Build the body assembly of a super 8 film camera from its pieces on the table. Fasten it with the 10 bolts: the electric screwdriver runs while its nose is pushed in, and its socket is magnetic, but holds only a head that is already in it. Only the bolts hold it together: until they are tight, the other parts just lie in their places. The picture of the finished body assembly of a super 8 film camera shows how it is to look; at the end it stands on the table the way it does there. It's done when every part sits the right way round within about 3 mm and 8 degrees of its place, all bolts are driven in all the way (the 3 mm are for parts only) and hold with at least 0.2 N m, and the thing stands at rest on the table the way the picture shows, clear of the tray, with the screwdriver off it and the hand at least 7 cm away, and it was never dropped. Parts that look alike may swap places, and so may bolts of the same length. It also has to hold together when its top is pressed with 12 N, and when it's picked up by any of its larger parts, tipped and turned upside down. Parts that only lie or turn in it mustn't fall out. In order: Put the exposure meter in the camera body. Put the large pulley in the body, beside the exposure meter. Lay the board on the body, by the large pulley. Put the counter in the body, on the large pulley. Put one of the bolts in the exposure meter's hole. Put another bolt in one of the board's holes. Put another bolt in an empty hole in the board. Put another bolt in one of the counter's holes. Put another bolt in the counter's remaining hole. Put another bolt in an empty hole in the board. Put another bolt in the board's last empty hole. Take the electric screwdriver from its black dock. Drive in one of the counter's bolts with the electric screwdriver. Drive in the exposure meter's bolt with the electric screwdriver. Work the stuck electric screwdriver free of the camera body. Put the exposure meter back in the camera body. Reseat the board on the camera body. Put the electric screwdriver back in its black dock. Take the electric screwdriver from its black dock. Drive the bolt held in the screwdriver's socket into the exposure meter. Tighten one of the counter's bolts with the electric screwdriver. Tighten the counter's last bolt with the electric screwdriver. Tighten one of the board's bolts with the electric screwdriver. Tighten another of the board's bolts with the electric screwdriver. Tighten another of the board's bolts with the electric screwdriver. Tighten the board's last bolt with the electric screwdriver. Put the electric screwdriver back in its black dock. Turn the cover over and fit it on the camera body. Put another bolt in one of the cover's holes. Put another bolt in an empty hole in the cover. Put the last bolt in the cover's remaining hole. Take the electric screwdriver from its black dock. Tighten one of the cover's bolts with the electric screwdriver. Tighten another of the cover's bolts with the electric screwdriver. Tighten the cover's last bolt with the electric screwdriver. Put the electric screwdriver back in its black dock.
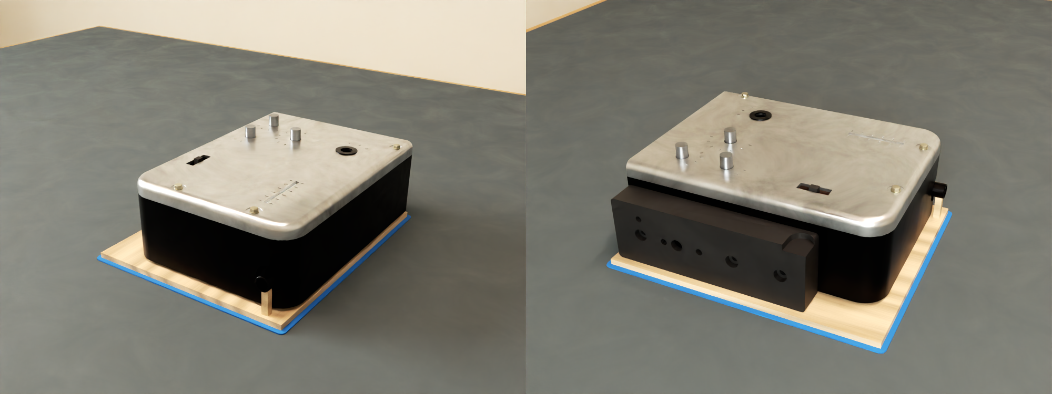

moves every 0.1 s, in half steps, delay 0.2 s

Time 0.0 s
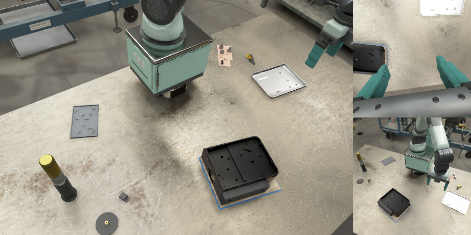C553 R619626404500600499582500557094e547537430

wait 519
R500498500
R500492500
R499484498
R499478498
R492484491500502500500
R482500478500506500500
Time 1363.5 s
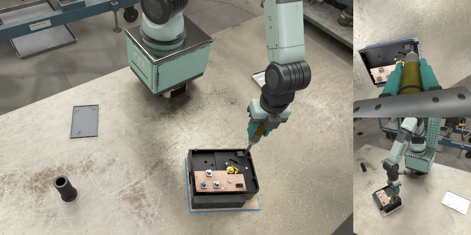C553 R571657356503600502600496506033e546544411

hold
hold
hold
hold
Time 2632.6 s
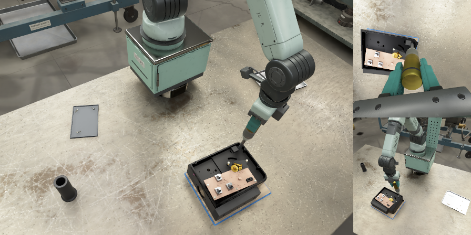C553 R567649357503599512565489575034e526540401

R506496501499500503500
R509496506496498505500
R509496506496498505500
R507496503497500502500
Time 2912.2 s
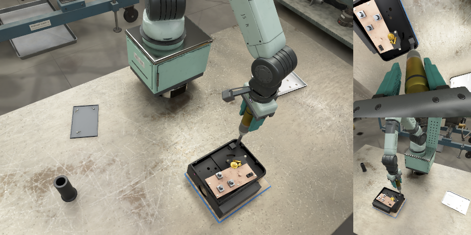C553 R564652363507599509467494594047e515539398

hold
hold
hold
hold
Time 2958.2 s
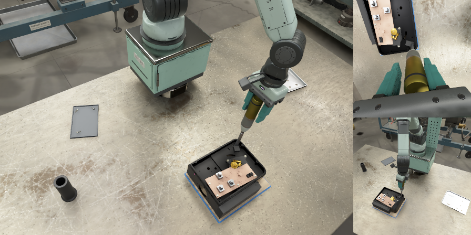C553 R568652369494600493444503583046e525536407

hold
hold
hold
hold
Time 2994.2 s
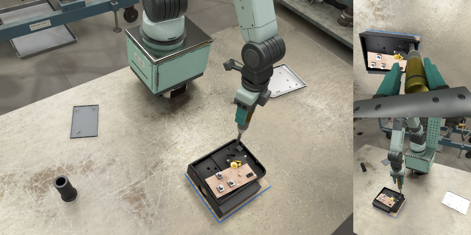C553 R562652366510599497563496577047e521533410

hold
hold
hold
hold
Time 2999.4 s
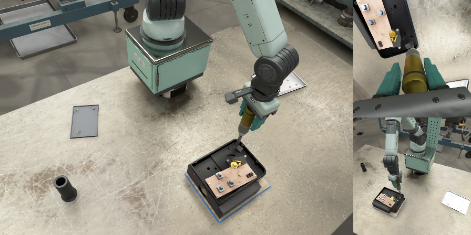C553 R565652363505600508450496586047e515539397

R506500499500466500500
R507500496500466500500
R507500496500466500500
R507500496502464499500
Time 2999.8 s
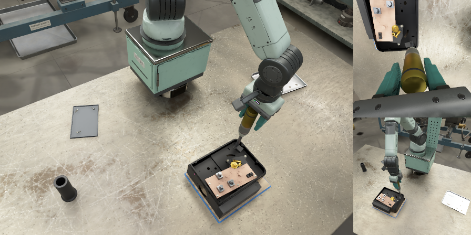C553 R566652363503600509432496573047e515540395

R507500496503466501500
R507500496503466501500
R506500499502476499500
hold
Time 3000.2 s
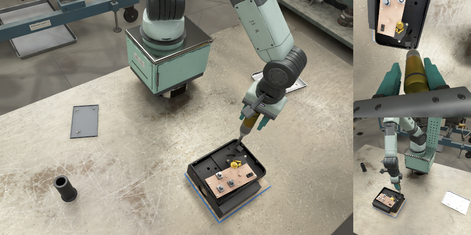C553 R566652363500600510416495554047e514542393

hold
hold
hold
hold
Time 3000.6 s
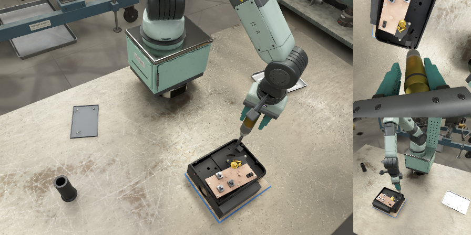C553 R567652363500600510412496547047e514543392

hold
hold
hold
hold
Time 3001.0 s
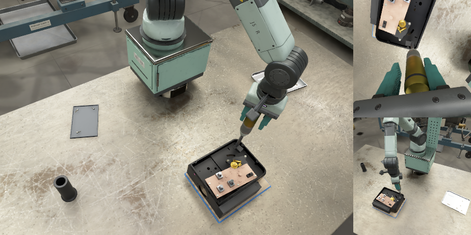C553 R567652363500600510412496547047e514543392

hold
hold
hold
hold
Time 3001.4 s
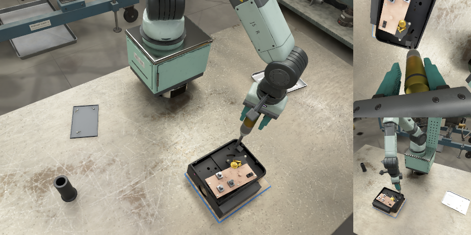C553 R567652363500600510412496547047e514543392

hold
hold
hold
hold
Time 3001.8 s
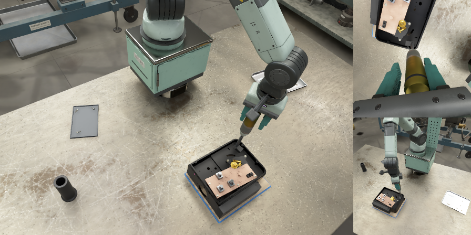C553 R567652363500600510412496547047e514543392

hold
R500498500500500500500
R497498502499500498500
R497498502498500497500
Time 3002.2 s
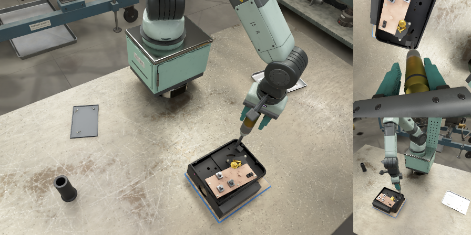C553 R567652363500600510412496547047e514543392

R496498505500500496500
R495500503500502496500
R493500504498502497500
R493500504498500497500
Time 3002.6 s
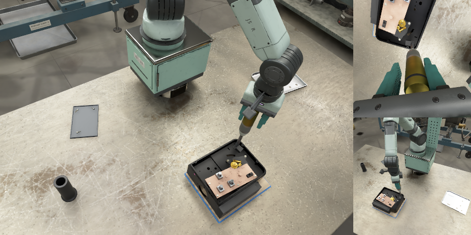C553 R565652363503600509412499547047e512541393

R493500504
R496500500499500498500
hold
R500500500
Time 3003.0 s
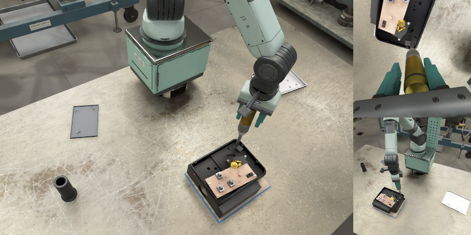C553 R564652364506600507412501547046e511540394

hold
hold
hold
hold
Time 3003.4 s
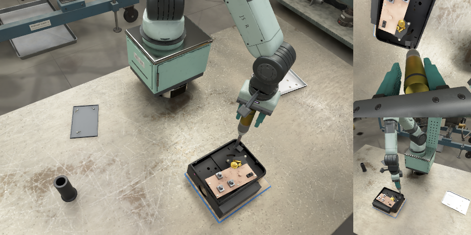C553 R564652364506600507412502547046e510540395

hold
hold
hold
hold
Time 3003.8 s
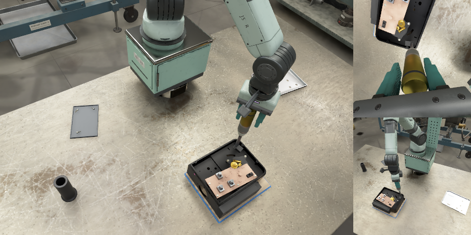C553 R564652364506600507412502547046e510540395

hold
hold
hold
hold
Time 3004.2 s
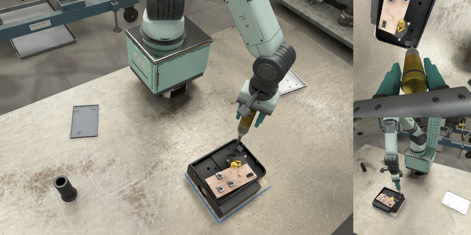C553 R564652364506600507412502547046e510540395

hold
hold
hold
hold
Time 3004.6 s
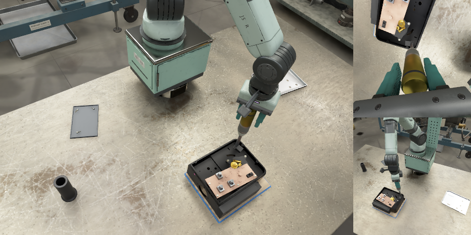C553 R564652364506600507412502547046e510540395

hold
hold
hold
hold
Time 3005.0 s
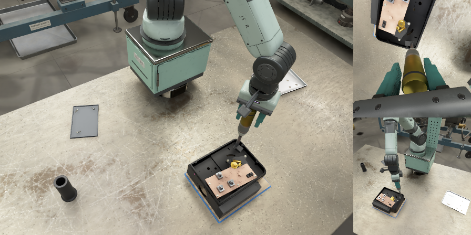C553 R564652364506600507412502547047e510540395

hold
hold
hold
hold
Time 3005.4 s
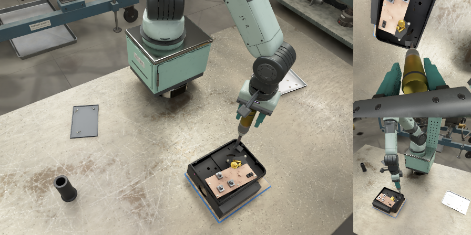C553 R564652364506600507412502547046e510540395

hold
hold
hold
hold
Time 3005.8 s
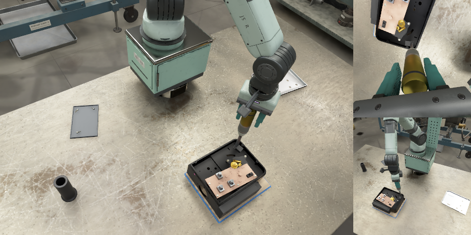C553 R564652364506600507412502547046e510540395

hold
hold
hold
hold
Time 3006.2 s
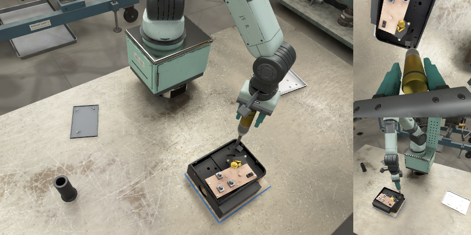C553 R564652364506600507412502547046e510540395

hold
hold
hold
hold
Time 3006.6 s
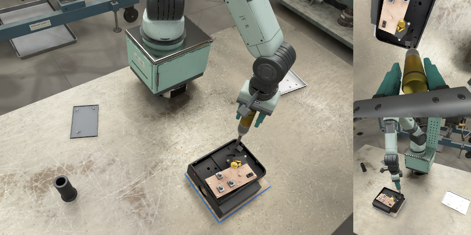C553 R564652364506600507412502547046e510540395

hold
hold
hold
hold
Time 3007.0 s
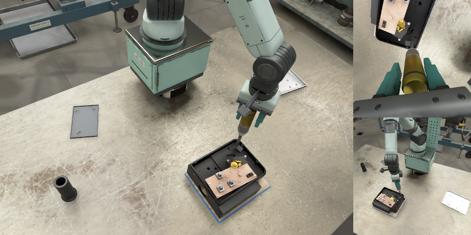C553 R564652364506600507412502547046e510540395

hold
hold
hold
hold
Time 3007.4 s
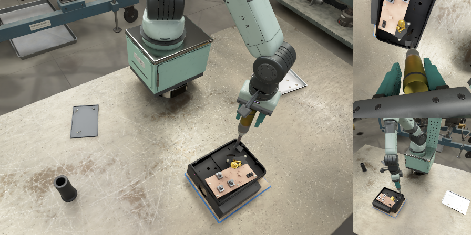C553 R564652364506600507412502547046e510540395

hold
hold
hold
hold
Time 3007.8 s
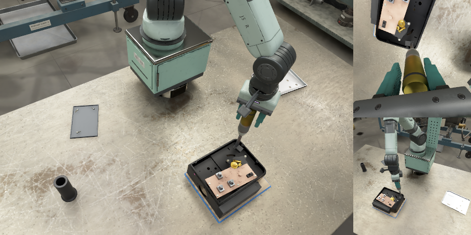C553 R564652364506600507412502547046e510540395

hold
hold
hold
hold
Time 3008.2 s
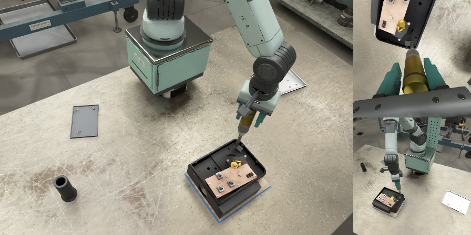C553 R564652364506600507412502547046e510540395

hold
hold
hold
hold
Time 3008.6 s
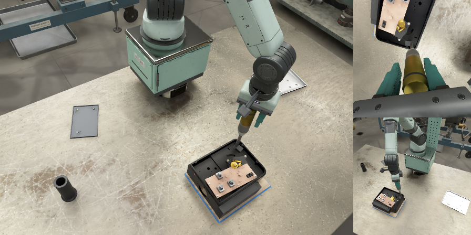C553 R564652364506600507412502547046e510540395

hold
hold
hold
hold
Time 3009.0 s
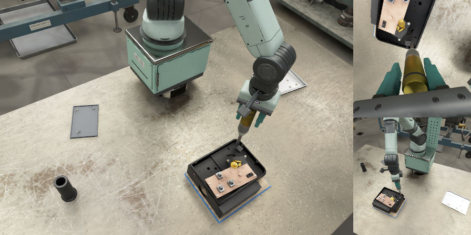C553 R564652364506600507412502547046e510540395

hold
hold
hold
hold
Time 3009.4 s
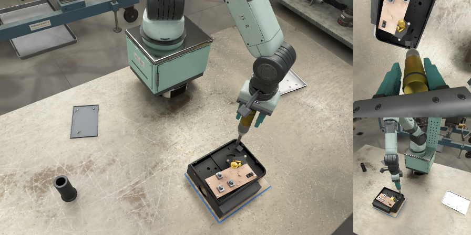C553 R564652364506600507412502547046e510540395

hold
hold
hold
hold
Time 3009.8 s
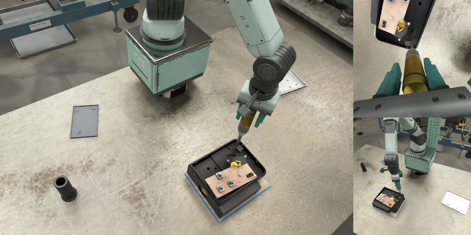C553 R564652364506600507412502547046e510540395

hold
hold
hold
hold
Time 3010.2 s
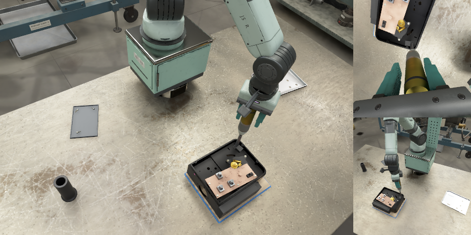C553 R564652364506600507412502547046e510540395

hold
hold
hold
hold
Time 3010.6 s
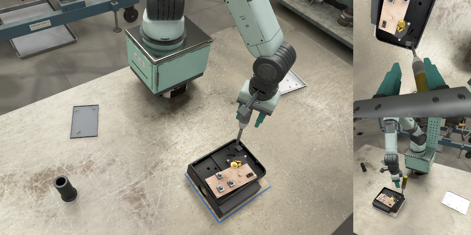C553 R564652364506600507412502547046e510540395

hold
hold
hold
hold
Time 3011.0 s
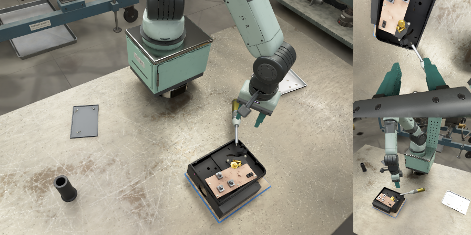C553 R564652364506600507412502547046e510540395

hold
hold
hold
hold
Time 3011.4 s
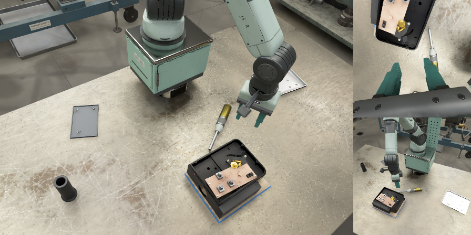C553 R564652364506600507412502547046e510540395

hold
hold
R500500500500504500500
R500500500503526501500
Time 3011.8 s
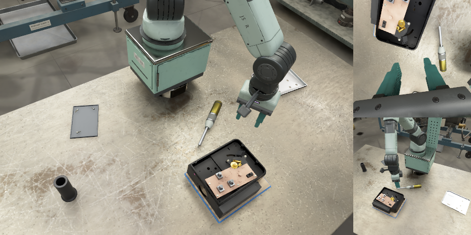C553 R564652364506600507412502547046e510540395

R498500501504550502500
R500498500503560505500
R500498500503564505500
R498500501503566505500
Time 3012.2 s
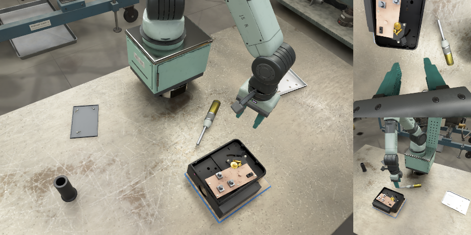C553 R564652364506600507430499572046e512539397

R498500501505566504500
R500500500505564504500
R500500500502564503500
R500500500502566503500
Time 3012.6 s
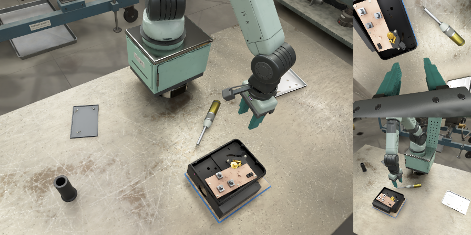C553 R564652364507600507467496594046e515538399

R498500501505566504500
R498500501505564504500
R500500500505564504500
R500500500505566504500
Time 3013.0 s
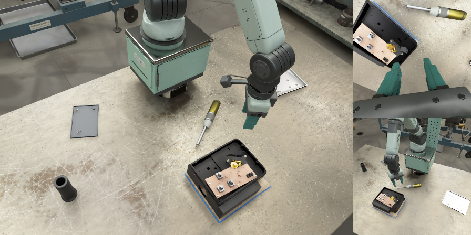C553 R564652364507600506515493599046e518537402

R500500500505566504500
R500500500503566505500
R500500500503564505500
R498500501504564502500
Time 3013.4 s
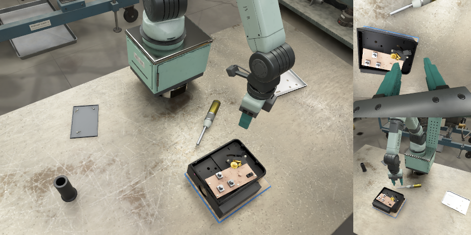C553 R564652364507600506565491575046e522536405

R498500501504566502500
R500500500505564504500
R501500502505564504500
R500500500504566502500
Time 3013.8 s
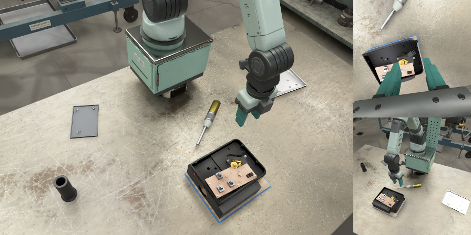C553 R563652364508600505590491542046e525536407

R500500500504564502500
R498500501505564504500
R498500501505564504500
R498500501504564502500
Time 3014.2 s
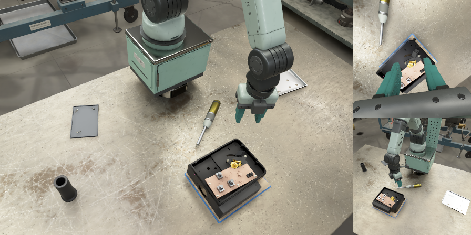C553 R563652364508600505600492494046e528535409

R500500500504562502500
R500500500504540502500
hold
R500500500500502500500
